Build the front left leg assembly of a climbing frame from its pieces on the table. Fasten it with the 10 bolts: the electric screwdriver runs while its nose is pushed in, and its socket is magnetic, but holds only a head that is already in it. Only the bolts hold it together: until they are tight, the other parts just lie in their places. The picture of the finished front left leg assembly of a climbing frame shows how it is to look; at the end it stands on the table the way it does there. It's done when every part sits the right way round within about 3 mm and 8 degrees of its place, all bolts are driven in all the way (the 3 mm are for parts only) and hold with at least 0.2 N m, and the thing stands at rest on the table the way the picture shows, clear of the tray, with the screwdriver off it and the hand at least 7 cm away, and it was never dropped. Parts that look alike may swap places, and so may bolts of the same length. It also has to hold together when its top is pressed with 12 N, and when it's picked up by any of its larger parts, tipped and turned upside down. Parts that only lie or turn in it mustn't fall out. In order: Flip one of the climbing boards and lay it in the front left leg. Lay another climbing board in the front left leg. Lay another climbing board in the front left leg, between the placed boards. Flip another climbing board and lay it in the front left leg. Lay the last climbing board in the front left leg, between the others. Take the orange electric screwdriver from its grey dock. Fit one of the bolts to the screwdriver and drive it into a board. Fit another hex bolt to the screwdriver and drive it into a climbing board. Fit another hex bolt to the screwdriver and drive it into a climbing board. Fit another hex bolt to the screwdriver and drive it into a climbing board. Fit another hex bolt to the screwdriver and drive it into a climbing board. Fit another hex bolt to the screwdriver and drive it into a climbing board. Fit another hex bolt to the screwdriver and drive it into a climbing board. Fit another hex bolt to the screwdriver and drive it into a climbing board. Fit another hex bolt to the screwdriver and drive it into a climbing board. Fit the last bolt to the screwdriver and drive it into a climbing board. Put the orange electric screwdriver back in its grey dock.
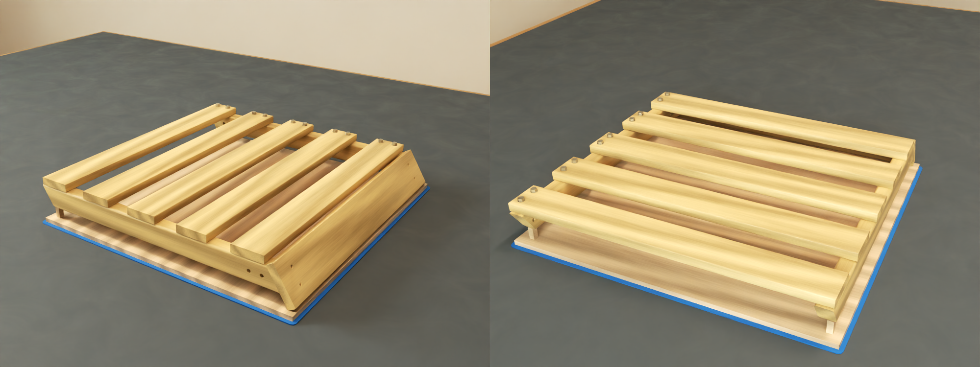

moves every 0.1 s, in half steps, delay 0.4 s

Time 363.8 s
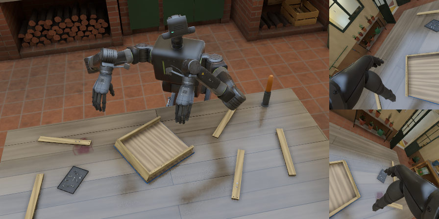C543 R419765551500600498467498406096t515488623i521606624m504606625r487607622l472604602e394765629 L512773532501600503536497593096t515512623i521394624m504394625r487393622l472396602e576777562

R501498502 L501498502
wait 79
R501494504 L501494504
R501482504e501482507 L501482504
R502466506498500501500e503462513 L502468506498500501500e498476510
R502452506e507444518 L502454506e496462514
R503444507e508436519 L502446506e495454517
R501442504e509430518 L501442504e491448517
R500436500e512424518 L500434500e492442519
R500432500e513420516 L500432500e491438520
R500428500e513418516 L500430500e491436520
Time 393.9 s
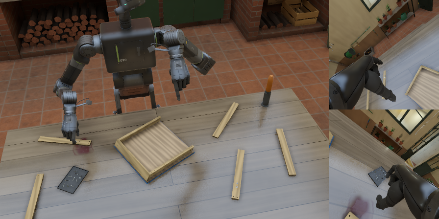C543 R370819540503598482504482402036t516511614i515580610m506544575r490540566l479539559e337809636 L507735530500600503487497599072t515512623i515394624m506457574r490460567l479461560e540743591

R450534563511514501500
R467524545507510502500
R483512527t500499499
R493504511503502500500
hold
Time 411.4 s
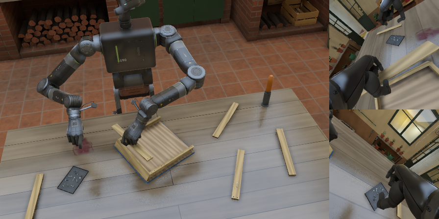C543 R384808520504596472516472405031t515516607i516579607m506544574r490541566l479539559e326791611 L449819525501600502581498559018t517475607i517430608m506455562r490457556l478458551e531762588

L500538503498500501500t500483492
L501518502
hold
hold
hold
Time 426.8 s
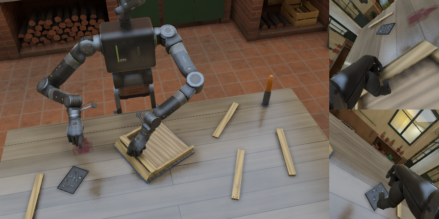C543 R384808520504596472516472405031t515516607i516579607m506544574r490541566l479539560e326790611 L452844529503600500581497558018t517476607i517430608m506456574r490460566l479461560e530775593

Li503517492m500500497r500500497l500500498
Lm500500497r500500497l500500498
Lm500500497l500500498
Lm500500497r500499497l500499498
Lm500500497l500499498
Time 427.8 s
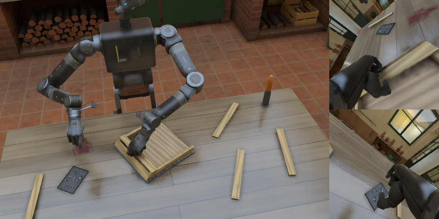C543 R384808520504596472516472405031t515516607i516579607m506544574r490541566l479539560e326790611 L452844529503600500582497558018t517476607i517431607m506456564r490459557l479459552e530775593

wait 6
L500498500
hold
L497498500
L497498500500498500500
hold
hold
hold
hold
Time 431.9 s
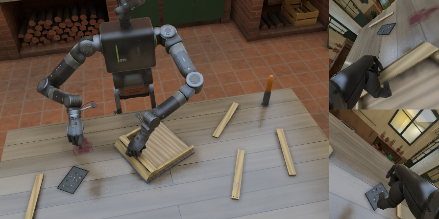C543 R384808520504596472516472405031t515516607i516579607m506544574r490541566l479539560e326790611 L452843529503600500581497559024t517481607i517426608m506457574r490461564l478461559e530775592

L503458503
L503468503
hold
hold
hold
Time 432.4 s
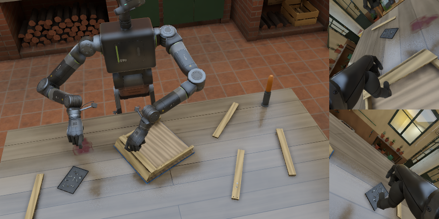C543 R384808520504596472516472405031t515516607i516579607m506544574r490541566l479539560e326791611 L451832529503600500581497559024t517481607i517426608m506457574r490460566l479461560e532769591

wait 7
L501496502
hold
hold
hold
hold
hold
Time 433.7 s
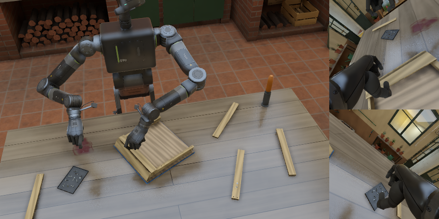C543 R384808520504596472516472405031t515516607i516579607m506544574r490541566l479539560e326791611 L452829529503600500581497559024t517481607i517426608m506457574r490460566l479461560e533768591

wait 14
Lt500496498i499500506
Lt501487491i499514514
Lt503479481i500522516l499500500
Lt503481479i502524509
Lt503488483i502515501
Li501506499
Lt501498496i500503499
Li500503499
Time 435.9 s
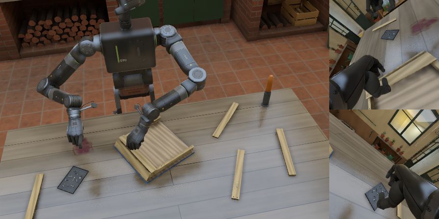C543 R384808520504596472516472405031t515516607i516579607m506544574r490541566l479539560e326791611 L452829529503600500581497559007t518468598i515436624m506457574r490460566l479461560e533768591

Lt500500499i500502500
L507498489498494501500i500501500
L514500473498484501500
L526504449500472500500
L534506424501460502500
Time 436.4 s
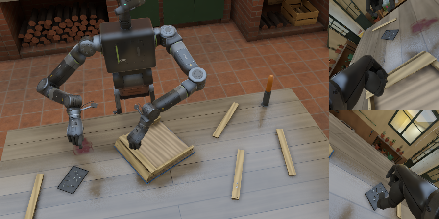C543 R384808520504596472516472405031t515516607i516579607m506544574r490541566l479539560e326791611 L452829529503600500581497559000t521456581i517452625m506457574r490460566l478461560e533768591

L539508408501452502500
L541512403500450500500e453500479
L534516421500458500500
L526518443498468501500
L518522468498480501500
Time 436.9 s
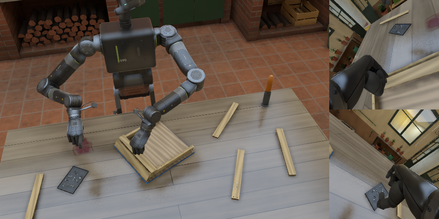C543 R384808520504596472516472405031t515516607i516579607m506544574r490541566l479539560e326791611 L456830519503600501569498572000t521456581i517453624m506457574r490460566l478461560e530768589

L510524487
L505518496
L503510500
L505502503
L508500507
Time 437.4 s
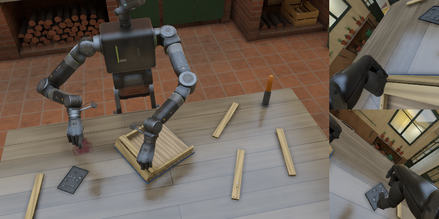C543 R384808520504596472516472405031t515516607i516579607m506544574r490541566l479539560e326791611 L464835501501600503542497591000t521456581i517453624m506457574r490460566l478461560e519770586

L510498510
L510498510
L510498510
L509498508
hold
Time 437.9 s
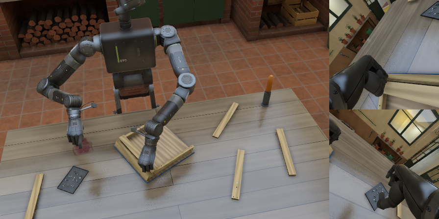C543 R384808520504596472516472405031t515516607i516579607m506544574r490541566l479539560e326791611 L465838500501600502541497591000t521456581i517453624m506457574r490460566l478461560e519772586

hold
L498494501
L496490498
L490480498
L486472501
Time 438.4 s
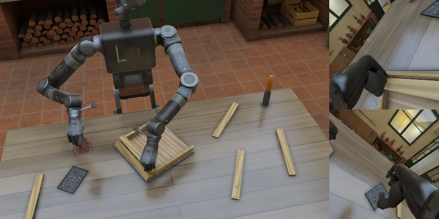C543 R384808520504596472516472405031t515516607i516579607m506544574r490541566l479539560e326791611 L468838502501600502541498591000t521456581i517453624m506457574r490460566l478461560e522772587

L479464519
L475460543e522478502
L471460569
L466460589
L465466597
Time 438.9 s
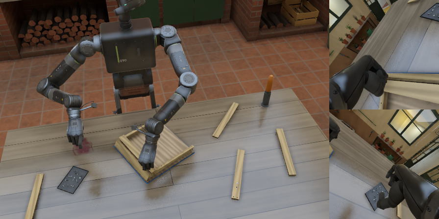C543 R384808520504596472516472405031t515516607i516579607m506544574r490541566l479539560e326791611 L465835502501600502541498591000t521456581i517453624m506457574r490460566l478461560e521770586

L468466595
L476472576e518492506
L483480552
L491488527
L497496512
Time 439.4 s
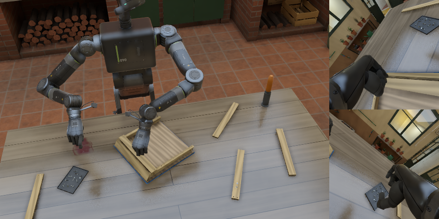C543 R384808520504596472516472405031t515516607i516579607m506544574r490541566l479539560e326790611 L457826519501600501541498591000t521456581i517453624m506457574r490460566l478461560e529767589

L501498504500500500500
hold
L501498502
hold
hold
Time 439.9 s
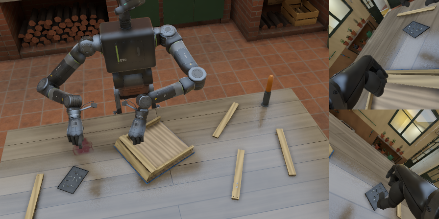C543 R384808520504596472516472405031t515516607i516579607m506544574r490541566l479539560e326790611 L453821530501600502541498591000t521456581i517453624m506457574r490460566l478461560e532766590

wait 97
Lt500500504i499495502m500500502
Lt499504522i499478504m499499515r500501508l500501502
Lt496524540i499462503m498481538r499498529l500502520
Lt495548537i503451499m498450546r497469552l497485542
Lt495551520i503465498m499442533r496442546l494450543
Lt498530504i504480497m500456512r498442524l494438522
Lt499514498i503488496m500480500r500462503l496452500
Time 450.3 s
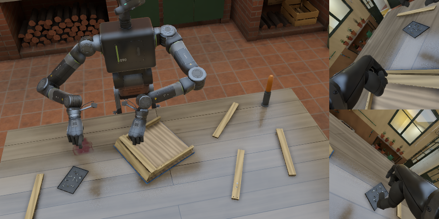C543 R384808520504596472516472405031t515516607i516579607m506544574r490541566l479539560e326790611 L453821530501600502541498591000t520457595i516441627m506457584r490461571l478462562e532766590

Lr501483498l500480494
Lt500504499l500492496
Li500496499
hold
L509498505500502500500t500489501i500504500m500507500r500505500l500504502
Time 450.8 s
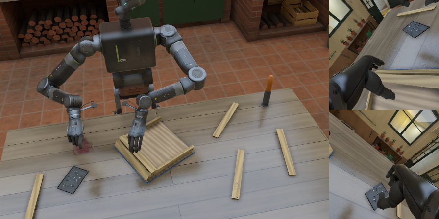C543 R384808520504596472516472405031t515516607i516579607m506544574r490541566l479539560e326790611 L453821530501600502541498591096t515510624i521398625m504395625r487397623l471400605e532766590

L520500512500508500500t500484502i500512501m500512501r500511500l501508504
L542502523500516500500t500485501i500514501m500513501r500511500l501508504
L564504536500524500500t500488500i500511500m500512500r500511500l500506503
L583504546500530500500t500496500i500509500m500511500r500511500l500507503e582480552
L591504553502534499500t500496500i500503500m500505500r500509500l500509502
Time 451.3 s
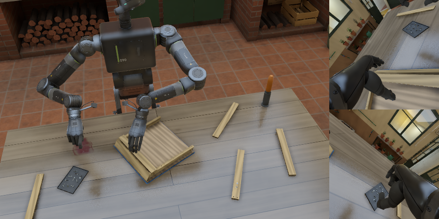C543 R384808520504596472516472405031t515516607i516579607m506544574r490541566l479539560e326790611 L454821531502600502542498591093t515506624i521399625m504398625r488397622l472398604e533766590

L595504555503536500500i500499500m500499500r500504500l500505502
L597506553503536500500t500492500i500501500m500499500r500502500l500503500
R500498503 L595508552503536500500t500484499i500507500m500503500
L595508552502536499500t501476496i500512499m500507499
L595508552500536500500t500506500i500500499m500502500
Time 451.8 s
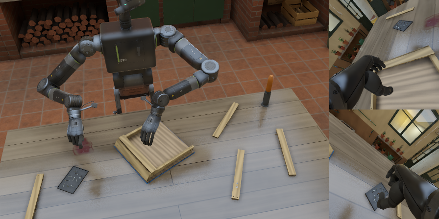C543 R384808520504596472516472405031t515516607i516579607m506544574r490541566l479539560e326791611 L472823540503600502563497578064t515492625i521414626m504414626r488414622l472412609e549763601

L594510553503538500500i500495500
L594508553503538500500
L594508553503536500500i500498500
L597508553502536499500
L592510551502538499500e518490552
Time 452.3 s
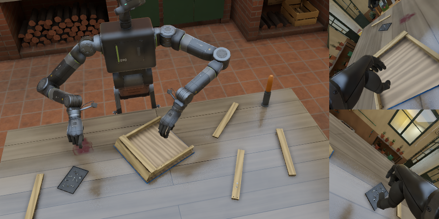C543 R384808520504596472516472405031t515516607i516579607m506544574r490541566l479539560e326791611 L496825553503600501584497554047t516480624i521420625m504417625r488415622l472413609e566758620

L594510550502538499500
L596508549503536500500
L594508547503536500500
L594508550502538499500
L591508550502538499500
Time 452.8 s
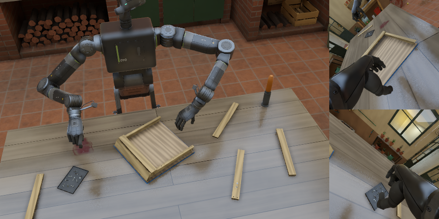C543 R384808520504596472516472405031t515516607i516579607m506544574r490541566l479539560e326791611 L519828567504600502597496524060t515491625i521416625m504415626r488415622l472413609e574756637

L594508550502536499500
L594508550503536500500
L594506550503536500500e502492509
L592506551502536499500
L591508550502536499500
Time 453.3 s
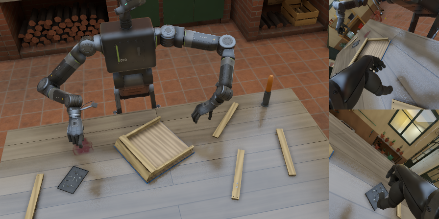C543 R384808520504596472516472405031t515516607i516579607m506544574r490541566l479539560e326791611 L543830579504600501600496492060t515491625i521416625m504415626r488415622l472413609e576755647

L590508551503536497500
L587506548503536497500
L572504539502530499500
L551504528502522499500
L529502517502512499500
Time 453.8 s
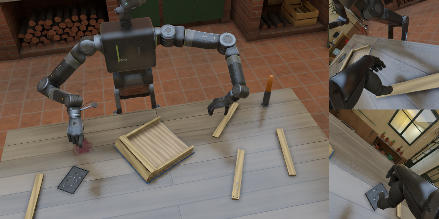C543 R384808520504596472516472405031t515516607i516579607m506544574r490541566l479539560e326790611 L567832593503600501592497461060t515491625i521416625m504415626r488415622l472413609e577754650

hold
L501498502
hold
hold
hold
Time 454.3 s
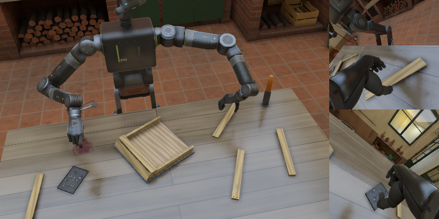C543 R384808520504596472516472405031t515516607i516579607m506544574r490541566l479539560e326790611 L581833601503600501583498444060t515491625i521416625m504415626r488415622l472413609e577754650

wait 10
L499504498
L497514497
L493530495
L489544493502500499500
L488552492e493516475
L489552493
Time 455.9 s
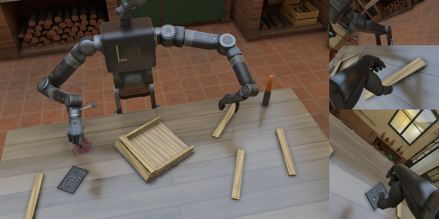C543 R384808520504596472516472405031t515516607i516579607m506544574r490541566l479539560e326790611 L581834601504600501583498444060t515491625i521416625m504415626r488415622l472413609e577755649

L492542493499500498500
L496532498
L500520500
L499514498
L497508500
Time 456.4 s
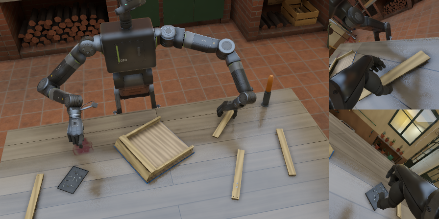C543 R384808520504596472516472405031t515516607i516579607m506544574r490541566l479539560e326791611 L579846599504600502583498444060t515491625i521416625m504415626r488415622l472413609e575759644

hold
hold
L500496500t500499500i500502501m500501500r500501500l500502500
Lt500494500i500507501m500507500r500506500l500508500
Lt500488500i500512500m500512500r500512500l500513500
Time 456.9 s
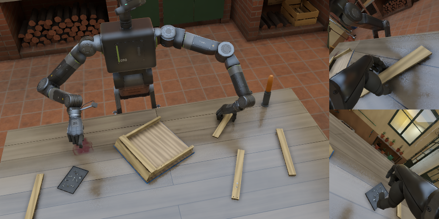C543 R384808520504596472516472405031t515516607i516579607m506544574r490541566l479539560e326791611 L578851599505600502583497444060t515491625i521416625m504415626r488415622l472413609e574762642

Lt500489500i500511500m500512500r500512500l500513500
Lt500490500i500512500m500513500r500512500l500512500
Lt500490500i500506500m500506500r500506500l500505500
Lt500496500i500506500m500506500r500506500l500504500
Lt500496499i500503499m500501499r500502499l500504500
Lt501491497i500506498m500503498r500502499
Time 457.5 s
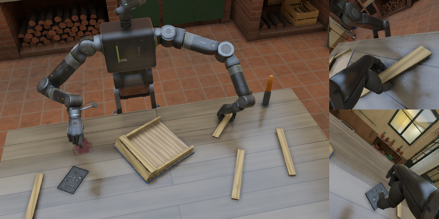C543 R384808520504596472516472405031t515516607i516579607m506544574r490541566l479539560e326791611 L579851599505600502583497444037t515480625i521428626m504428626r488427622l472428609e574762642

Lt501484496i500507498m500503498r500502499
Lr500501500
Lt500484497i499509498m500505499l500501500
hold
Lt500485497r500502499
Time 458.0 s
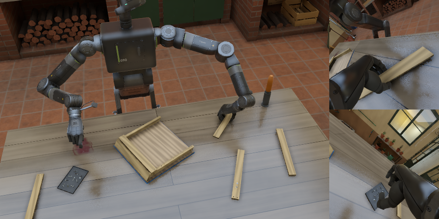C543 R384808520504596472516472405031t515516607i516579607m506544574r490541566l479539560e326791611 L579851599505600502583497444032t515478625i521432626m504432625r488432622l472435609e574762642

hold
hold
Lr500501500
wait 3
L498492501
L497480500
L499458498
L498434501
L497418500500498500500
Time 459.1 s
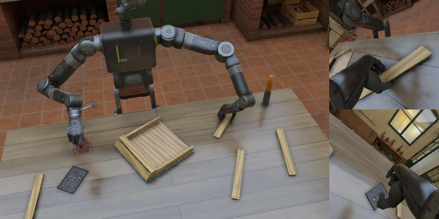C543 R384808520504596472516472405031t515516607i516579607m506544574r490541566l479539560e326791611 L579851599505600502583497444031t515477625i520432626m504432626r487432622l472436609e574762642

L493414498
L477424493500492500500
L453440486500484500500
L430458477500478500500
L414472469498472501500t499485497
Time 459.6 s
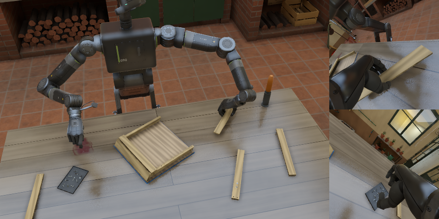C543 R384808520504596472516472405031t515516607i516579607m506544574r490541566l479539560e326791611 L578839599505600502583497444031t515477625i520432626m504432626r487432622l472436609e576757647

L404480467498468501500i500509498e501488507
L401484466498466501500
L399484463498466501500t500485496
L400484465498466501500
L400484465497466500500
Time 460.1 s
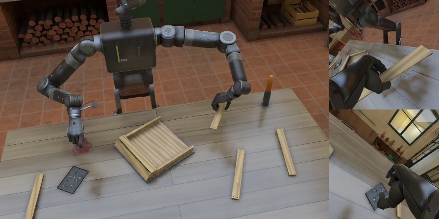C543 R384808520504596472516472405031t515516607i516579607m506544574r490541566l479539560e326791611 L565826594505600502590496457031t515477625i520432626m504432626r487432622l472436609e577752652

L400486465497466500500r500502499
L400494462498466501500
L402498458497466503500e497504467
L404504454497466503500r500501500
L404508451497464500500
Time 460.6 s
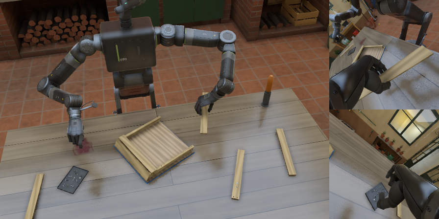C543 R384808520504596472516472405031t515516607i516579607m506544574r490541566l479539560e326790611 L541822585505600502599495486031t515477624i521432626m504432626r487431622l472436609e577751652

L407512451498466501500t501485497
L408514453498466501500
L408514453496466501500
L407512451496466501500
L411514453497468500500e467514427
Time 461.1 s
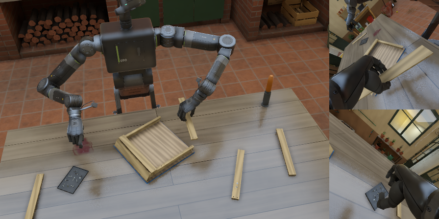C543 R384808520504596472516472405031t515516607i516579607m506544574r490541566l479539560e326791611 L516822574504600502598496517031t515477624i521432626m504432626r487431622l472436609e576753643

L413516455498468501500
L429526462497474500500
L450538473497482500500
L475542484497490500500
L492536496
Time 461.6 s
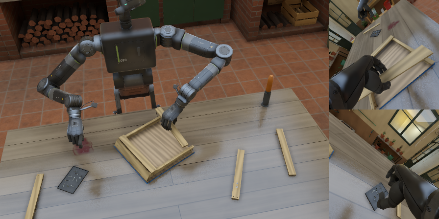C543 R384808520504596472516472405031t515516607i516579607m506544574r490541566l479539560e326791611 L493825562503600502589497545031t515477624i521432626m504432626r487431622l472436609e569758626

L501524502
hold
L501502502
hold
hold
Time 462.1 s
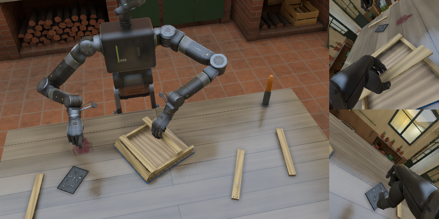C543 R384808520504596472516472405031t515516607i516579607m506544574r490541566l479539560e326791611 L482834556502600502582497557031t515477624i521432626m504432626r487431622l472436609e562765616

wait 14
L501498502
L505500503
L511502507
L517508509500502500500
L520512512500504500500
L517516512
